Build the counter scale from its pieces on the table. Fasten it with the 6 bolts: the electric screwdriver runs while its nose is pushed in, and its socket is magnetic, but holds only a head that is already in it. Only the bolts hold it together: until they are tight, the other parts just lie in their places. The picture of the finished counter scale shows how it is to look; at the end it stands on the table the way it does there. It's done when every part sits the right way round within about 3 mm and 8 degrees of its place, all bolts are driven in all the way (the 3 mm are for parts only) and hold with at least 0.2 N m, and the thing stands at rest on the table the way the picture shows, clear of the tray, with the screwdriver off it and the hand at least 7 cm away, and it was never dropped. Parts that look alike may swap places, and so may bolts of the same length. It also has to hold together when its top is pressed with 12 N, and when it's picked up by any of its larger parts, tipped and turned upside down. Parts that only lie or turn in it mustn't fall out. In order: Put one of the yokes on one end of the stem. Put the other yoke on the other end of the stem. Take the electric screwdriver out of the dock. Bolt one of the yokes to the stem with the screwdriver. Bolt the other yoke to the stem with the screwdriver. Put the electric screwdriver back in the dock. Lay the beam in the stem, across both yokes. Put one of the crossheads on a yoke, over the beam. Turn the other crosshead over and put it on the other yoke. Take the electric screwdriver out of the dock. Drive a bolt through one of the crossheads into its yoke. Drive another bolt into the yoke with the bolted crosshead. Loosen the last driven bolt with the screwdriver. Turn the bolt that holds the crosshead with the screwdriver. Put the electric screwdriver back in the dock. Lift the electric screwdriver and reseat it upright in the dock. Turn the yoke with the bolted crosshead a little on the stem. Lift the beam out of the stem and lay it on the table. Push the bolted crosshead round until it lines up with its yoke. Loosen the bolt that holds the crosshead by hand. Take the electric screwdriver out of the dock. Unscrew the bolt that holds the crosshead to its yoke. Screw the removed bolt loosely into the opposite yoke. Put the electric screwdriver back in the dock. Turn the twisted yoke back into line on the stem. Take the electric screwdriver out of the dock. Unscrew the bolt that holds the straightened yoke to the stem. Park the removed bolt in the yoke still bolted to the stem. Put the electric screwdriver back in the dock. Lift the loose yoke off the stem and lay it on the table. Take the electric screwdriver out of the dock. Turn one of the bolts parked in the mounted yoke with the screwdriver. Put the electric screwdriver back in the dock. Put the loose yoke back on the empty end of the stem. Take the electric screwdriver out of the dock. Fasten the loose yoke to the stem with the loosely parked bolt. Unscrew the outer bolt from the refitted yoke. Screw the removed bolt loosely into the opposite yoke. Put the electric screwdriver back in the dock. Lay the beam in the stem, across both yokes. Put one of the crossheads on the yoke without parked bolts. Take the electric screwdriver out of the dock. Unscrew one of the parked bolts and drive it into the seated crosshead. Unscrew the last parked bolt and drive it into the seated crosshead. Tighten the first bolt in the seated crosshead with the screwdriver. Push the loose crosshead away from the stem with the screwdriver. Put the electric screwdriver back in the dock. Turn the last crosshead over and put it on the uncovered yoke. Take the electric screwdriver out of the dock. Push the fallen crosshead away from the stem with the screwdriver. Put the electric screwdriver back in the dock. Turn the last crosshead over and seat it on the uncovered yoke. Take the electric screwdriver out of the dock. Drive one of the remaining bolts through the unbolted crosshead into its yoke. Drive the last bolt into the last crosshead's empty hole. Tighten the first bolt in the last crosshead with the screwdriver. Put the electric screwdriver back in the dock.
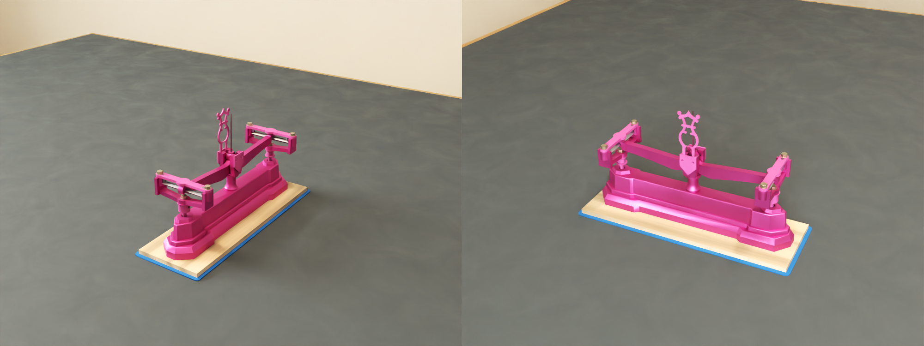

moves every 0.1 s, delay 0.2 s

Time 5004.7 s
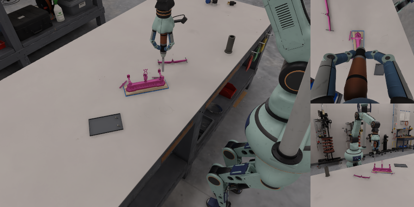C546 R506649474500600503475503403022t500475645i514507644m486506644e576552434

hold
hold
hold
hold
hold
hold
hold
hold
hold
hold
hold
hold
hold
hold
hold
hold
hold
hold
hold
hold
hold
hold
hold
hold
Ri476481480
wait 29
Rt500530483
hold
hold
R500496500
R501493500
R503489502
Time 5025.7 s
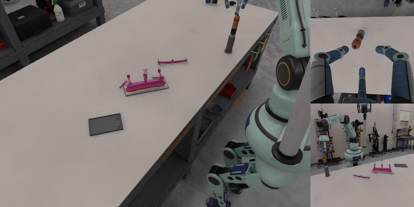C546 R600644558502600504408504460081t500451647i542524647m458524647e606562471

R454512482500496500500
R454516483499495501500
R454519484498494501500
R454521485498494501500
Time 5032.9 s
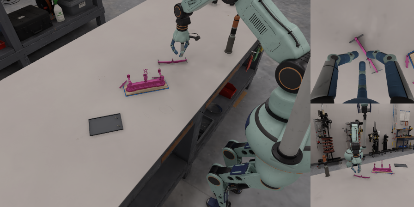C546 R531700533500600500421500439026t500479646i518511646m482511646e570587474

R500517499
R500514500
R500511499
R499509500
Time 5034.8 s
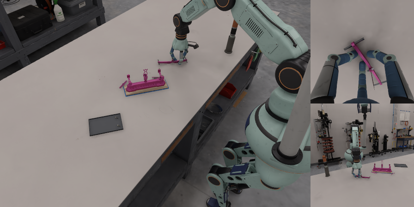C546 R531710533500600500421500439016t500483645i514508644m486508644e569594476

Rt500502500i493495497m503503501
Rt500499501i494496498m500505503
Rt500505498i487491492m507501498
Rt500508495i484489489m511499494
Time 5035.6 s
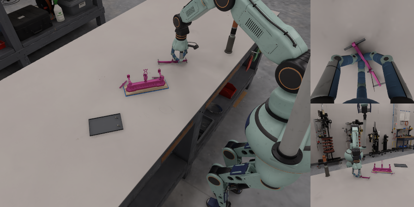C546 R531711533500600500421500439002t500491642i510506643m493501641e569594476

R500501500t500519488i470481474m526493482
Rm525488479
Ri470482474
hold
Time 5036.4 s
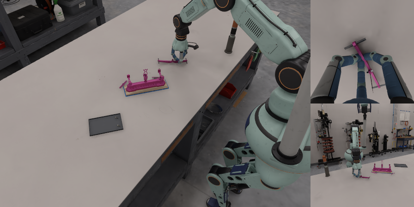C546 R531711533500600500421500439001t500492642i509506643m494500641e569594476

R500494501
R500493501t500520486i472482474
R500490501
R500488500
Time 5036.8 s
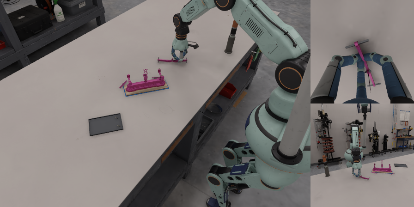C546 R531709533500600500421500439001t500492642i508506642m493499641e569593476

R499485500
R499484500
R499484500
R500487500
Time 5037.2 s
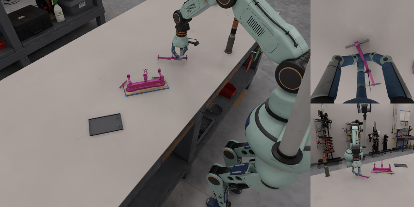C546 R531704533500600500421500439001t500492642i508506642m493499641e570589474

R500492500
hold
hold
hold
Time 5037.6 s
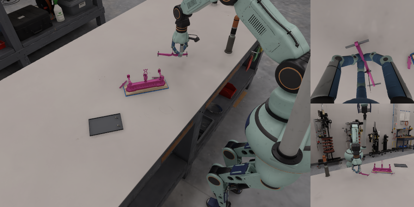C546 R531699533500600500421500439001t500492642i508506642m493499641e570587474

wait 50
R498498497
R495495492500499501500
R489490485500497501500
R484486479500496500500
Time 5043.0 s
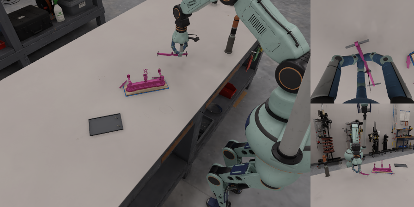C546 R530698532500600500421500438001t500492642i508506642m493499641e570586472

R480483473499495500500
R476481468499494501500
R474481466500493501500
R472482464500492501500
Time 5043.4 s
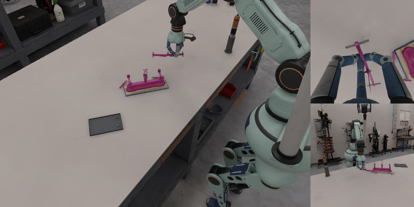C546 R521691520499600500426499433001t500492642i508506642m493499641e567579465

R471484464499492501500
R471487465499493501500
R469490465499492501500
R469493463499492501500
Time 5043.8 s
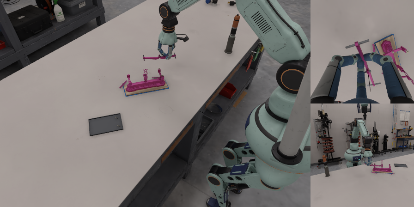C546 R509684504498600500434498425001t500492642i508506642m493499641e564573456

R472496465499493501500
R476500469499493501500
R482504475499495501500
R488507482500497501500
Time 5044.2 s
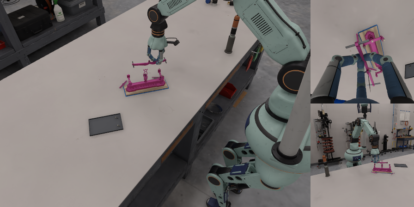C546 R496683489497600498444497417001t500492642i508506642m493499641e559573449

R494509488500498501500
R499509493
R502507496
R502505498
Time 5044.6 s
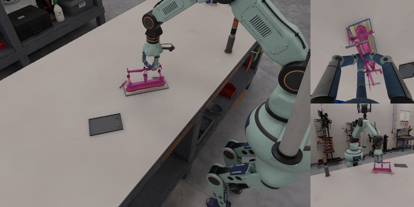C546 R493686483496600498447497416001t500492642i508506642m493499641e557574447

R501503499
hold
hold
hold
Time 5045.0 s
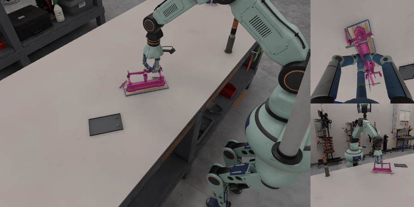C546 R494688482496600498446496416001t500492642i508506642m493499641e557574447

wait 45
R500500500
R501501499
R501503498499500500500
R501503497
R501503497499499499500
R500502498
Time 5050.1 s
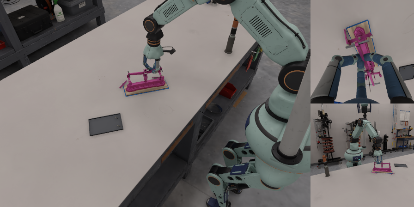C546 R494688482496600498446496416001t500492642i508506642m493499641e556574447

R500501499
hold
hold
hold
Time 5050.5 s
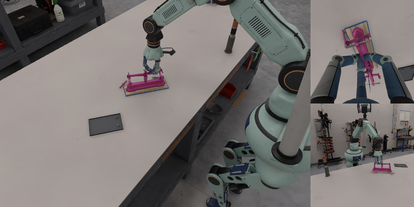C546 R494690481497600497447496415001t500492642i508506642m493499641e556575447

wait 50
R500500500
R500501500
R500502500
R500503500
R500504500
R500504500
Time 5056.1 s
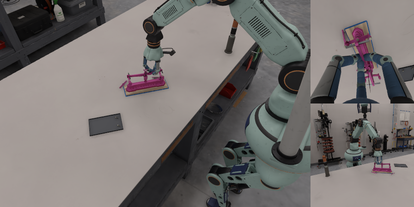C546 R494690481497600497447496415001t500492642i508506642m493499641e556575447

R500504500
R499504500
R499505500
R500505499
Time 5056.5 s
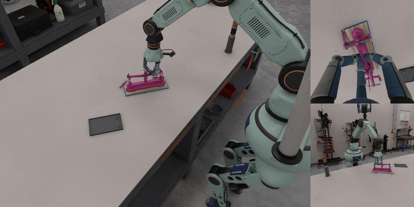C546 R494692481497600497447496415001t500492642i508506642m493499641e555577448

R500504499
R500503500
R500504501
R500505500
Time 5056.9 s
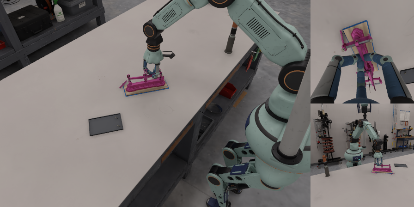C546 R494694481497600497447496415001t500492642i508506642m493499641e554578448

R500505500
R500499500i473481475
hold
hold
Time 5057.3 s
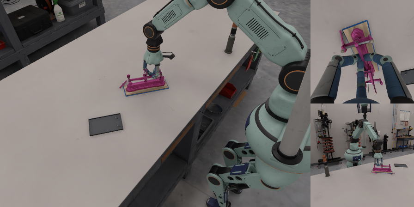C546 R494695481497600497447496415001t500492642i508506642m493499641e554578448

hold
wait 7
R500500501
R500501501
R500501501
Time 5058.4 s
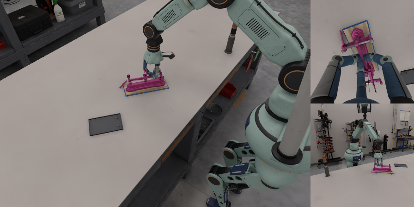C546 R494695481497600497447496415001t500492642i508506642m493499641e554578448

R500500500
R500500499
R500501498
R501501498
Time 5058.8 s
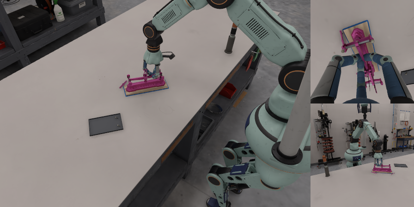C546 R494695481497600497447496415001t500492642i508506642m493499641e554578448

hold
R500501500
hold
hold
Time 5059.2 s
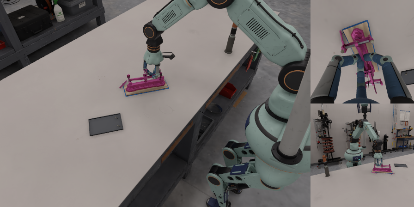C546 R494696481497600497447496415001t500492642i508506642m493499641e554578448

hold
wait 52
R500500500500500501500
hold
R500500500500500501500
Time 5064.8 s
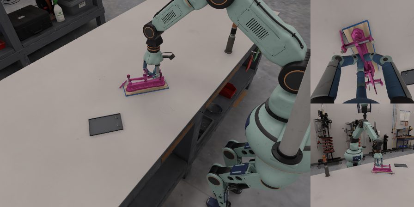C546 R494696481497600497447495415001t500492642i508506642m493499641e554578448

hold
R500500500500500501500
R500501499
R501501498499501501500
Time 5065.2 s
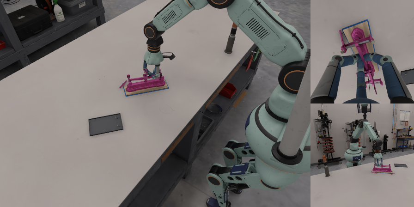C546 R494696481496600497448495415001t500492642i508506642m493499641e554578448

hold
R501501499500500501500
R500501500500500501500
hold
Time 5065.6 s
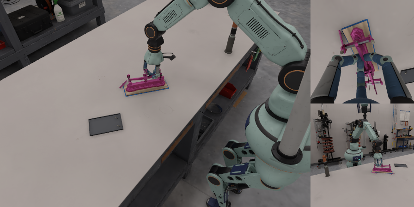C546 R494696481494600496447494415001t500492642i508506642m493499641e555578448

R500501500500500501500
hold
hold
hold
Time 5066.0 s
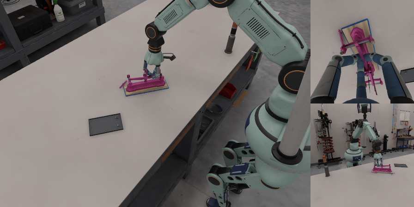C546 R494696481493600496447493415001t500492642i508506642m493499641e555578449

hold
hold
hold
hold
Ri474481475
hold
hold
Ri474480475
hold
hold
Rm526491478
hold
hold
hold
hold
hold
hold
hold
hold
hold
hold
hold
hold
Ri475479476
hold
hold
hold
hold
hold
Rm527491478
hold
R501500499
hold
Rm525490479
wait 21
Rt500518488i478480479m523492482
Rt500516490i480481482m521493485
R500500500t500509495i488489491m512496492
Rt500501499i498499499m501499499
R500500501t500499500i501501500m499501500
Rt500497500i503502500m497502500
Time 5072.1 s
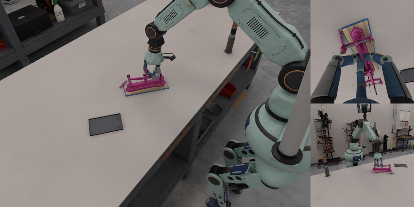C546 R494696481493600496447493415003t500490643i509506643m493499641e555578449

R500500501t500497500i503501500m497502500
hold
hold
R499498500m499501500
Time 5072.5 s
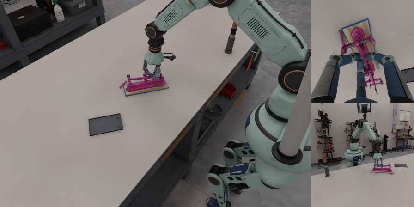C546 R494696481493600496447493415010t500487643i512508643m489500641e555578449

R499495500
R500492500
R500490500t500496501i503501501m495505502
R499486500t500493502i506502502m493508504
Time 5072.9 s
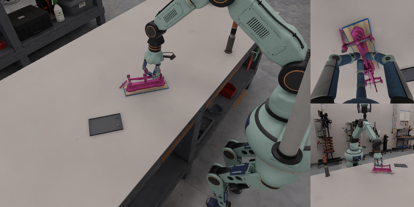C546 R494694481493600496447493415011t500486643i512508643m488501641e555577448

R498483499t500491502i508504502m492509504
R497479498t500493502i507503502m494507503
R496478498t500493502i506503502m494505502
R496480498i504502501
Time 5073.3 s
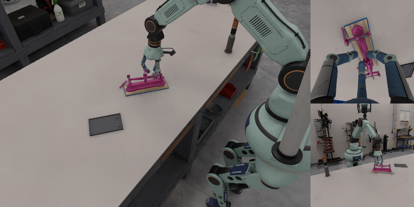C546 R493688481493600496447493415027t500478645i519511645m481509645e557574447

R496484499m497502501
R498489499
R499494499t500499500i501501500m499501500
hold
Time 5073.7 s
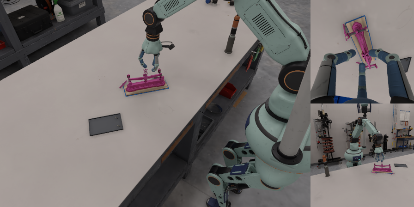C546 R491680480493600496447493415038t500473647i523513647m477513647e559570445

R500499500
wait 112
Rt500498501i502501501m498501501
Rt500486504i512507504m488507504
Rt500470504i528516504m471517504
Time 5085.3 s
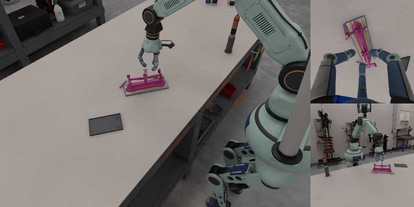C546 R491679480493600496447493415040t500472647i524514647m476514647e559570445

Rt500456500i539522500m461523500
Rt500462496i534520496m466520496
Ri521512495
Rt500491497
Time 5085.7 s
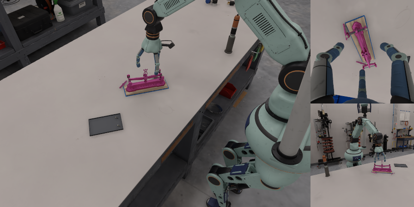C546 R491679480493600496447493415116t500433651i557533651m443533651e559570445

Rt500497499
hold
hold
hold
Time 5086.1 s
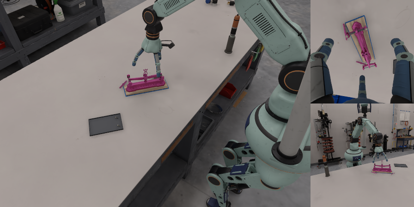C546 R491679480493600496447493415142t500418647i571541647m430541647e559570445

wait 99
R500496500
R500490500501501501500
R499480500502501503500
R498470500503502505500
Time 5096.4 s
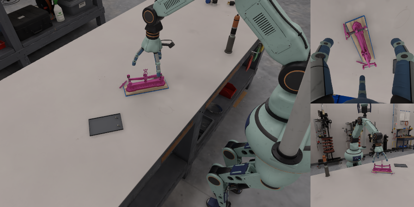C546 R491677480492600497447493416142t500418647i571541647m429541647e560569444

R496460502504503506500
R493454504504503507500
R489453506505504508500
R485455509505505509500
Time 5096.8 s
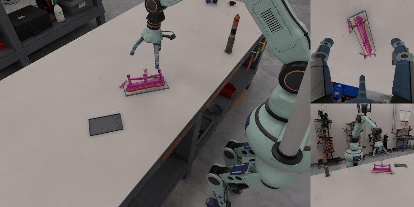C546 R489660481483599503444493417142t500418647i571541647m429541647e567560440

R480459514505505509500
R475467518505505509500
R471482520504506508500
R468498522503507507500
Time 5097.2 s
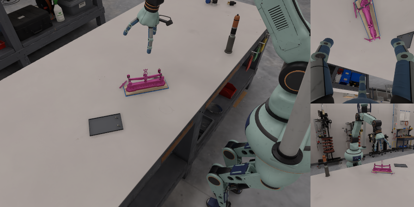C546 R482644486472595511440491421142t500418647i571541647m429541647e571556438

R468514522502506506500
R469527522502506504500
R473537519501505502500
R477543516499504501500
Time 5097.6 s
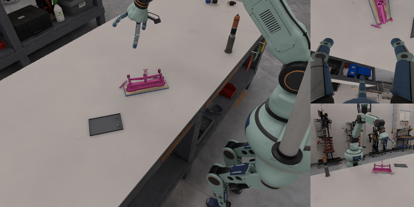C546 R466646497465592518433488427142t500418647i571541647m429541647e561567443

R482547513499504500500
R486548511499504499500
R489549508499504499500
R491551507499504499500
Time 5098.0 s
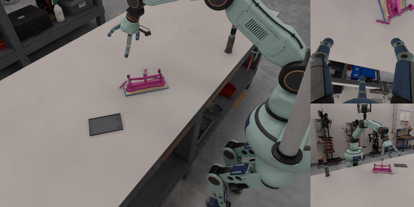C546 R457666503467593518428488432142t500418647i571541647m429541647e551584449

R494547504499503499500
R496539502499502499500
R497531501499502499500
R498521501
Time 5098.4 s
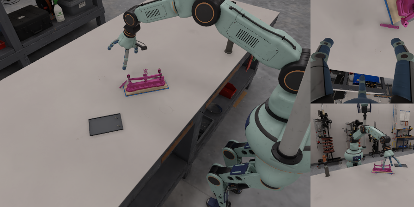C546 R455686505470594518425488435142t500418647i571541647m429541647e545599452

R499512500499501500500
hold
hold
hold
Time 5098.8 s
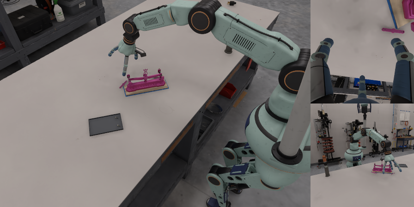C546 R454693505471594517423488437142t500418647i571541647m429541647e543604453

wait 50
R500502501
R500504501
R500507501
R499509500
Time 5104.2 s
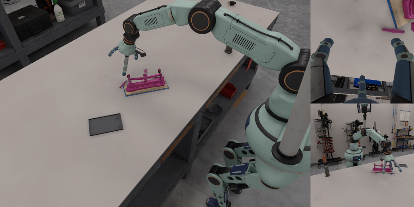C546 R454693505471594517423488437142t500418647i571541647m429541647e543604453

R499512500
R499513500
R499512500
R499511500
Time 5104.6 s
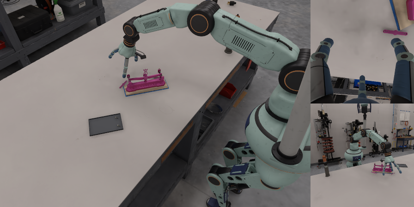C546 R454697505471594517423488437142t500418647i571541647m429541647e543607453

R499508501
R499504501
R500502500
hold
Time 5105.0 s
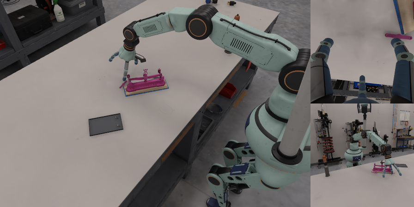C546 R453701505471594517423488437142t500418647i571541647m429541647e542610454

hold
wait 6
R500501500
R501502500
R501503500
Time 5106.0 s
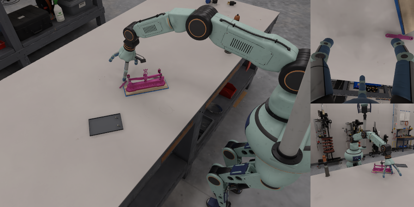C546 R453702505471594517423488437142t500418647i571541647m429541647e542611454

R500503501
R499504500
R500504500
R500503500
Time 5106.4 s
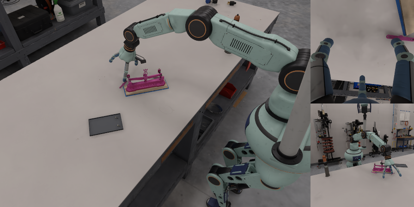C546 R453703505471594517423488437142t500418647i571541647m429541647e542612454

R501502500
R500500500
hold
hold
